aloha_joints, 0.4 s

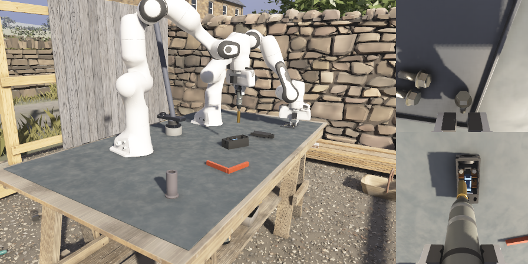R joints 20 -2 28 128 1 54 -14, 405 31 286, 1 0 -100, 88 -47 1, 31. L joints -5 33 -17 126 22 24 -116, 551 584 27, -1 0 -100, 97 24 -1, 10. Camera 1057 -1378 490, -52 81 -27, 84 54 2
[-0.089, 0.575, -0.296, 2.202, 0.389, 0.418, -2.031, 0.12, 0.356, -0.031, 0.490, 2.229, 0.015, 0.938, -0.241, 0.38]

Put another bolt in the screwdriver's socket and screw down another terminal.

[-0.108, 0.584, -0.286, 2.206, 0.396, 0.402, -2.049, 0.12, 0.356, -0.032, 0.490, 2.228, 0.016, 0.940, -0.241, 0.00]
